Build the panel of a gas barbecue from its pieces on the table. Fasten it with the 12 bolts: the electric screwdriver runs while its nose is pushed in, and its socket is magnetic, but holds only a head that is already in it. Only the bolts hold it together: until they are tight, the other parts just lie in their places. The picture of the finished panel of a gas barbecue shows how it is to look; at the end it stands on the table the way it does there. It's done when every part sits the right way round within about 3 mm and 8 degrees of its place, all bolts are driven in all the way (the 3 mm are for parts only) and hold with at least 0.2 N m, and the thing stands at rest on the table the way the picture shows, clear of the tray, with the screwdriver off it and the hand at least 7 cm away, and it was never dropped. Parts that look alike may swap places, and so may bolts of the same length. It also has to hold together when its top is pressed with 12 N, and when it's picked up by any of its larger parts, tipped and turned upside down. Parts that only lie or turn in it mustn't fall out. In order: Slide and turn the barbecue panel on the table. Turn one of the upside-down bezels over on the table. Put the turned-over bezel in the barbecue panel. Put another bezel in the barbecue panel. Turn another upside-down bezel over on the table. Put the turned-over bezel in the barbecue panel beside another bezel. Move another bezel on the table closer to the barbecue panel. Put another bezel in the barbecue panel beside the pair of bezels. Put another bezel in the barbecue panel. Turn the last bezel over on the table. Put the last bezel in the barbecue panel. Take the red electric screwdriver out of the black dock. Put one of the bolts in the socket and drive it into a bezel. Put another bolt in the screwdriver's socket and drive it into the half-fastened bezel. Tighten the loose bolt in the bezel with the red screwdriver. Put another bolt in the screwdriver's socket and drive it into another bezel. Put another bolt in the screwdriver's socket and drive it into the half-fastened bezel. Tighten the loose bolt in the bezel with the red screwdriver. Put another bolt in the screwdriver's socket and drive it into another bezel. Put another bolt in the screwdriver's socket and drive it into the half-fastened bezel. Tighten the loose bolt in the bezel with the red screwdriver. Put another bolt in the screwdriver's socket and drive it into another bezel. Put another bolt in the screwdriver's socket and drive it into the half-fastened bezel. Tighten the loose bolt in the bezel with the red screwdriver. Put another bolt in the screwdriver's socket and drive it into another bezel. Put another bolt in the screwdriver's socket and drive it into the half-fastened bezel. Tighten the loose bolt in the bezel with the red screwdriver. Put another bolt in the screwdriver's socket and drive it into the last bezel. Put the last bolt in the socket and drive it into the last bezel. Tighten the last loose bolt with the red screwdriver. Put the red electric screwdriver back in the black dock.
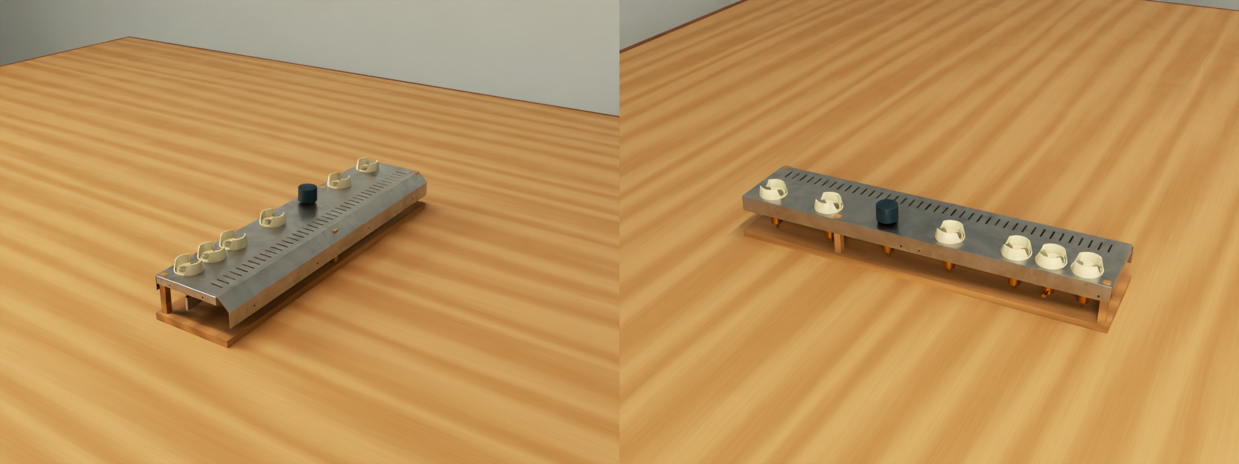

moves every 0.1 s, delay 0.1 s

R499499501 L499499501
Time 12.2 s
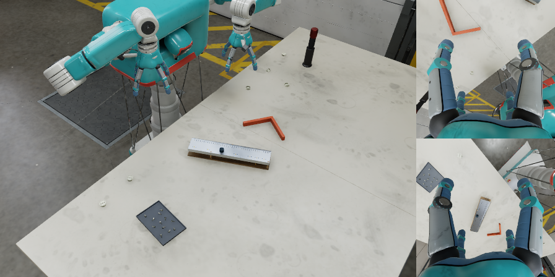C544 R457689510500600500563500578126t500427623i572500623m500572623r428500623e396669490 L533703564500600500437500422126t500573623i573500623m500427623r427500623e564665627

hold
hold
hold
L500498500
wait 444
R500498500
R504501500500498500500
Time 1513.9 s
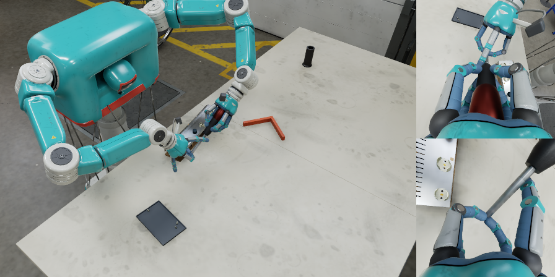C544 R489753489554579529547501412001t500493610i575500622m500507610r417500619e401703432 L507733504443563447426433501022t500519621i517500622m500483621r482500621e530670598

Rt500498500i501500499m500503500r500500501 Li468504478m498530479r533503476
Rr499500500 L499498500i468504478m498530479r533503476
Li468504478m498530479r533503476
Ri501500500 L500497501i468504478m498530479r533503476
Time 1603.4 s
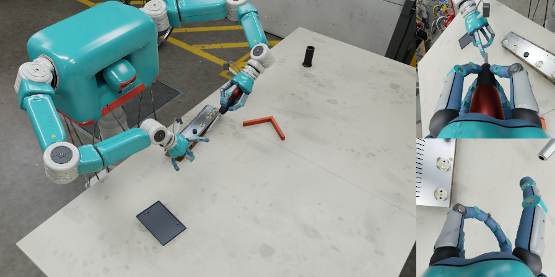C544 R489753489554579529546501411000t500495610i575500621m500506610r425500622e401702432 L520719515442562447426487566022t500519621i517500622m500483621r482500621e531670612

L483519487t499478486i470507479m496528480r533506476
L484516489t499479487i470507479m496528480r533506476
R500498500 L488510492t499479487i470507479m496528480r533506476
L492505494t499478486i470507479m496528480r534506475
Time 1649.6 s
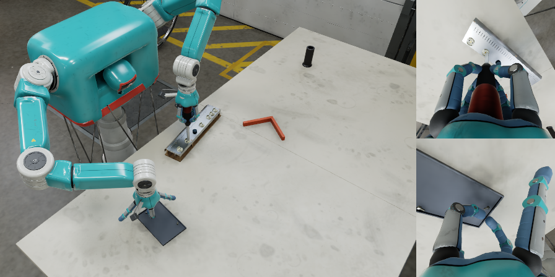C544 R454767439493599513454486588005t500491611i592500612m500509611r408500612e387701426 L485734517499600497422501562022t500519621i518500622m500483621r482500621e506634570

L499502501t499478486i469503477m496530478r532503477
Lt499479487i469503478m496530478r532503478
Lt499479487i469503478m496530478r532503478
Lt499479487i469503478m496530478r532503478
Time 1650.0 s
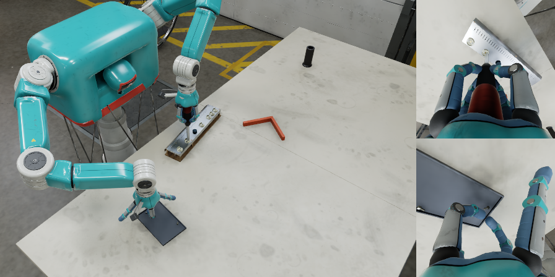C544 R454767439493599513454486588005t500491611i592500612m500509611r408500612e387701426 L485734517499600497422501562022t500519621i517500622m500483621r482500621e506634570

Lt499478486i469503478m496530478r532503478
L500502501t499478486i469503478m496530478r532503478
Lt499479487i469503478m496530478r532503478
Lt499479487i469503478m496530478r532503478
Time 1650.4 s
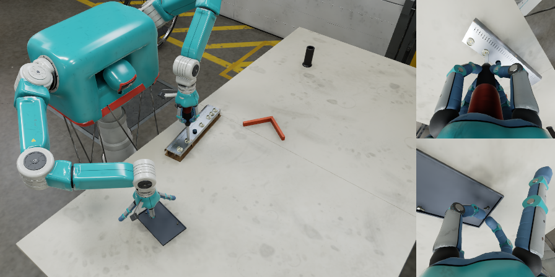C544 R454767439493599513454486588005t500491611i592500612m500509611r408500612e387701426 L485734517499600497422501562022t500519621i517500622m500483621r482500621e506634570

Lt499479487i469503478m496530478r532503478
L500502501t499478487i469503478m496530479r532503478
Lt499478487i469503478m496530479r532503478
Lt499479487i469503478m496530478r532503478
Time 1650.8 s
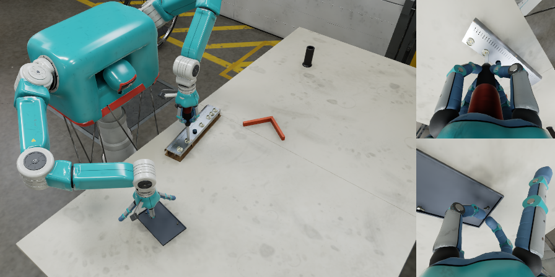C544 R454767439493599513454486588005t500491611i592500612m500509611r408500612e387701426 L485734517499600497422501562022t500519621i517500622m500483621r482500621e506634570

Lt499479487i469503478m496530478r532503478
Lt499479487i469503477m496530478r531503479
L500502501t499478487i469503478m496530479r532503478
Lt499478487i469503478m496530479r532503478
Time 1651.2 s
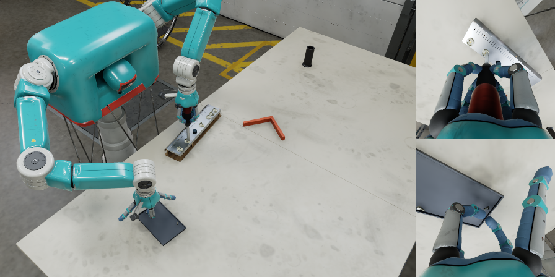C544 R454767439493599513454486588005t500491611i592500612m500509611r408500612e387701426 L485734517499600497422501562022t500519621i518500622m500483621r482500621e506634570

Lt499479487i469503478m496530479r532503478
Lt499479487i469503478m496530478r532503478
Lt499478487i469503478m496530479r532503478
Lt499478486i469503478m496530478r532503478
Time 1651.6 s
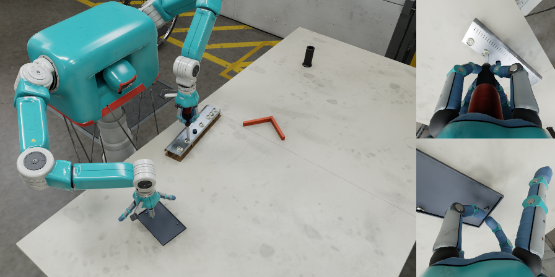C544 R454767439493599513454486588005t500491611i592500612m500509611r408500612e387701426 L485734517499600497422501562022t500519621i518500622m500483621r482500621e506634570

Lt499479487i469503478m496530479r532503478
Lt499479487i469503478m496530478r532503478
Lt499478487i469503478m496530479r532503478
Lt499478486i469503478m496530478r532503478
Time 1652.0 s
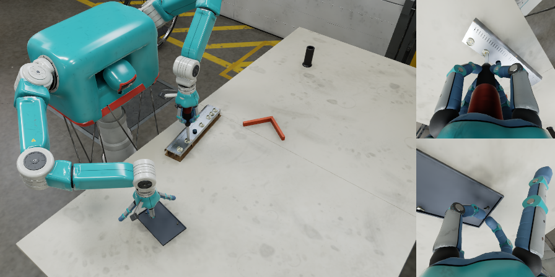C544 R454767439493599513454486588005t500491611i592500612m500509611r408500612e387701426 L485734517499600497422501562022t500519621i518500622m500483621r482500621e506634570

Lt499478487i469503478m496530479r532503478
Lt499479487i469503478m496530479r532503478
Lt499479487i469503478m496530478r532503478
Lt499478486i469503478m496530478r532503478
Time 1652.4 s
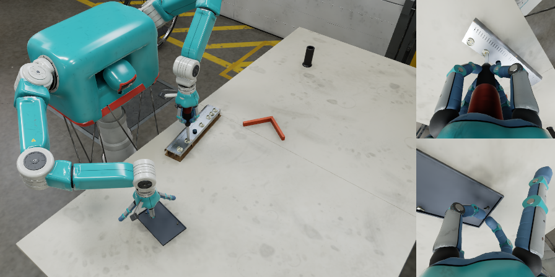C544 R454767439493599513454486588005t500491611i592500612m500509611r408500612e387701426 L485734517499600497422501562022t500519621i518500622m500483621r482500621e506634570

Lt499478486i469503478m496530478r532503478
Lt499478487i469503478m496530479r532503478
Lt499479487i469503478m496530479r532503478
Lt499479487i469503478m496530478r532503478
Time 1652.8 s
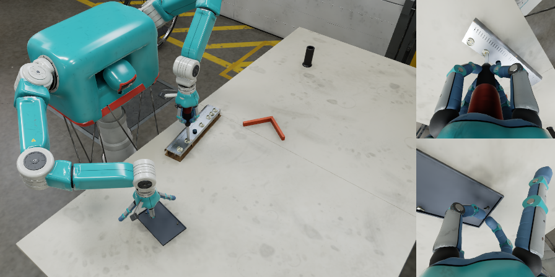C544 R454767439493599513454486588005t500491611i592500612m500509611r408500612e387701426 L485734517499600497422501562022t500519621i518500622m500483621r482500621e506634570

Lt499478487i469503478m496530479r532503478
Lt499478486i469503478m496530478r532503478
Lt499478487i469503478m496530479r532503478
Lt499479487i469503478m496530479r532503478
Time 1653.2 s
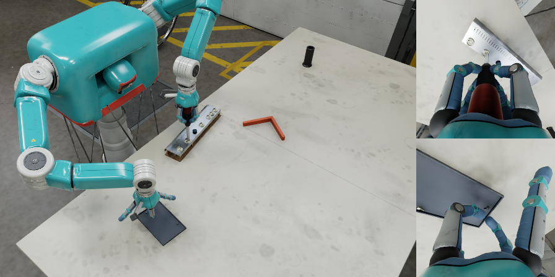C544 R454767439493599513454486588005t500491611i592500612m500509611r408500612e387701426 L485734517499600497422501562022t500519621i518500622m500483621r482500621e506634570

Lt499479487i469503478m496530479r532503478
Lt499478486i469503478m496530478r532503478
Lt499478486i469503478m496530478r532503478
Lt499478487i469503478m496530479r532503478
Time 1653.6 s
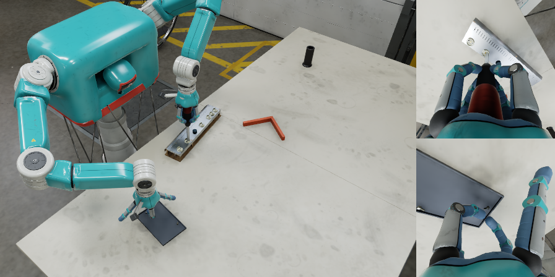C544 R454767439493599513454486588005t500491611i592500612m500509611r408500612e387701426 L485734517499600497422501562022t500519621i518500622m500483621r482500621e506634570

Lt499479487i469503478m496530479r532503478
Lt499479487i469503478m496530479r532503478
Li469503478m496530479r532503478
Lt499478486i469503478m496530478r532503478
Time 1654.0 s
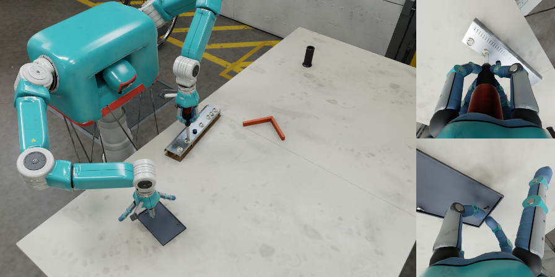C544 R454767439493599513454486588005t500491611i592500612m500509611r408500612e387701426 L485734517499600497422501562022t500519621i518500622m500483621r482500621e506634570

Lt499478486i469503478m496530478r532503478
Lt499478487i469503478m496530479r532503478
Lt499479487i469503478m496530479r532503478
Lt499479487i469503478m496530479r532503478
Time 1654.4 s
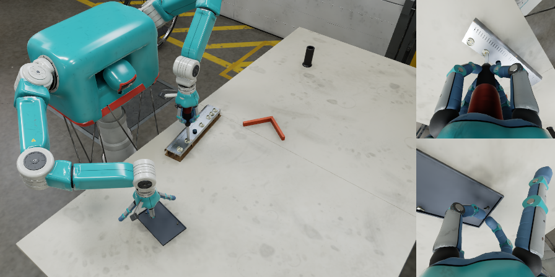C544 R454767439493599513454486588005t500491611i592500612m500509611r408500612e387701426 L485734517499600497422501562022t500519621i518500622m500483621r482500621e506634570

Lt499478486i469503478m496530478r532503478
Lt499478486i469503478m496530478r532503478
Lt499478487i469503478m496530479r532503478
Lt499479487i469503478m496530479r532503478
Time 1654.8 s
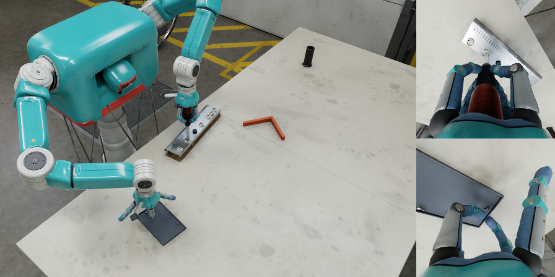C544 R454767439493599513454486588005t500491611i592500612m500509611r408500612e387701426 L485734517499600497422501562022t500519621i518500622m500483621r482500621e506634570

Lt499479487i469503478m496530479r532503478
Lt499478486i469503478m496530478r532503478
Lt499478486i469503478m496530478r532503478
Lt499478487i469503478m496530479r532503478
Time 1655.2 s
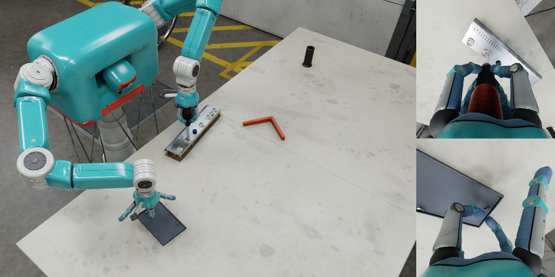C544 R454767439493599513454486588005t500491611i592500612m500509611r408500612e387701426 L485734517499600497422501562022t500519621i518500622m500483621r482500621e506634570

Lt499479487i469503478m496530479r532503478
Lt499479487i469503478m496530479r532503478
Lt499478486i469503478m496530478r532503478
Lt499478486i469503478m496530478r532503478
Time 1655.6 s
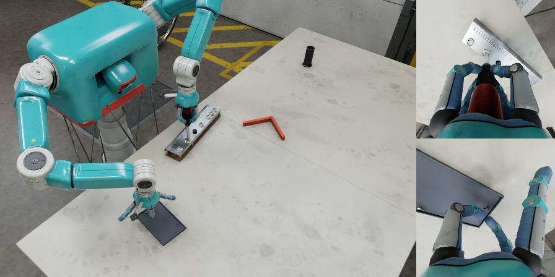C544 R454767439493599513454486588005t500491611i592500612m500509611r408500612e387701426 L485734517499600497422501562022t500519621i518500622m500483621r482500621e506634570

Lt499478487i469503478m496530479r532503478
Lt499479487i469503478m496530479r532503478
Lt499479487i469503478m496530479r532503478
Lt499478486i469503478m496530478r532503478
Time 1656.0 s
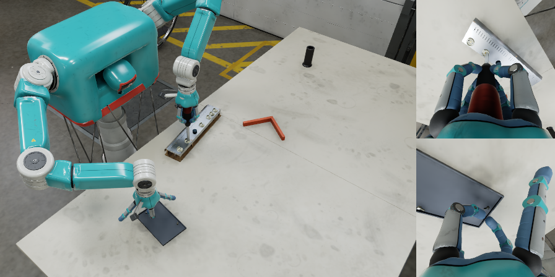C544 R454767439493599513454486588005t500491611i592500612m500509611r408500612e387701426 L485734517499600497422501562022t500519621i518500622m500483621r482500621e506634570

Lt499478486i469503478m496530479r532503478
Li469503478m496530479r532503478
Lt499479487i469503478m496530479r532503478e504505500
L499502501t499479487i469503478m496530479r532503478e511512503
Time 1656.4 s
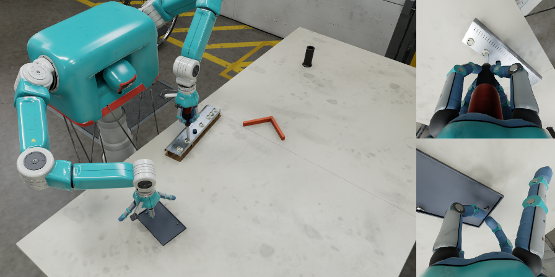C544 R454767439493599513454486588005t500491611i592500612m500509611r408500612e387701426 L485734517499600497422501562022t500519621i518500622m500483621r482500621e506634570

Lt499478486i469503478m496530479r532503478e516518505
Lt499478486i469503478m496530478r532503478e518521506
L500501501t499478486i469503478m496530478r532503478e516520505
L500500500t499478486i469503478m496530478r532503478
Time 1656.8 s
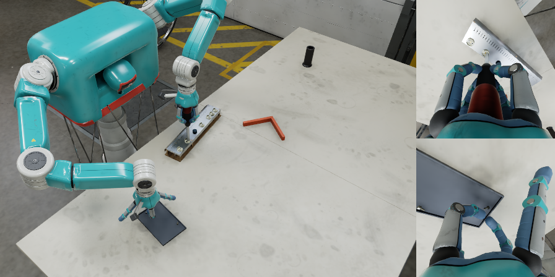C544 R454767439493599513454486588005t500491611i592500612m500509611r408500612e387701426 L485734517499600497422501562022t500519621i518500622m500483621r482500621e512640572

L499499498502500499500i469503478m496530479r532503478e502509497
L496498495505500497500t499479487i469503478m496530479r532503478
R500498500 L494499492508500495500t499479487i469503478m496530479r532503478
L493500489510500494500t499478486i469503478m496530479r532503478
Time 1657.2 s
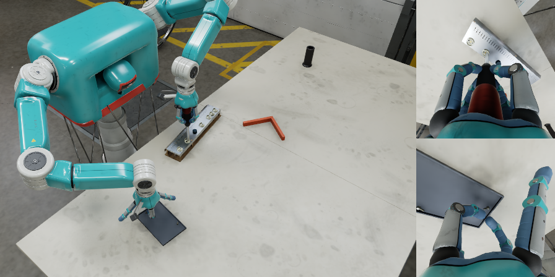C544 R454767439493599513454486588005t500491611i592500612m500509611r408500612e387702426 L484734516500600501422500562022t500519621i518500622m500483621r482500621e513644571

L492502487512500493500t499478486i469503478m496530479r532503478
L492503487512500493500t499478486i469503478m496530479r532503478
L492504487512500493500t499478486i469503478m496530478r532503478
L492504488511501493500t499478486i469503478m496530478r532503478
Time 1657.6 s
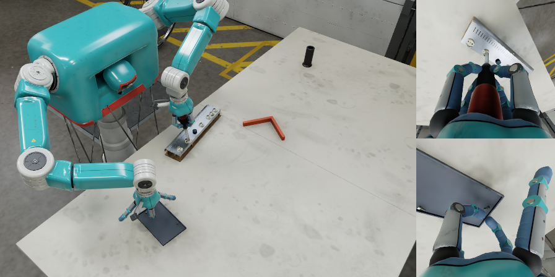C544 R454767439493599513454486588005t500491611i592500612m500509611r408500612e387701426 L482734511510598517422497562022t500519621i517500622m500483621r482500621e504646558

L493504490509501494500t499478487i469503478m496530479r532503479
L495503494506500495500t499478487i469503478m496530479r531503479
L497502497504500497500i469503478m496530479r532503479
Lt499478486i469503478m496530479r532503478
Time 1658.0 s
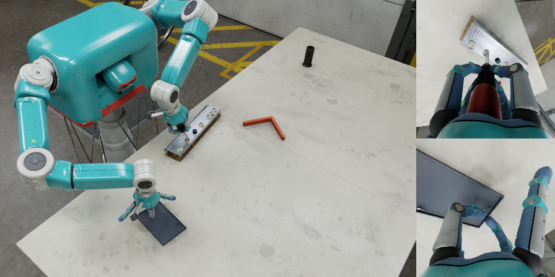C544 R454767439493599513454486588005t500491611i592500612m500509611r408500612e387701426 L479736506518593531421495562022t500519621i518500622m500483621r482500621e496651548

L499500501t499478486i469503478m496530479r532503478
L499498501t499478486i469503478m496530479r532503478
L499497501t499478486i469503478m496530479r532503478
L498495501t499478486i469503478m496530478r532503477
